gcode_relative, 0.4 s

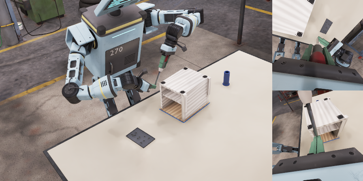R 438 -30 238, 0 83 -56, 100 0 0, 0. L 441 42 350, -2 -47 -88, 35 -83 44, 36. Base. Camera 1652 -916 1272, -69 44 -57, 59 80 -10

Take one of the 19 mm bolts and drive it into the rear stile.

T1 G91 G1 X-0.4 Y0.4 Z-0.3 A0.0 B0.0 C0.4 S12.5
T2 G91 G1 X0.2 Y0.6 Z0.3 A-0.2 B0.4 C0.3 S25.8
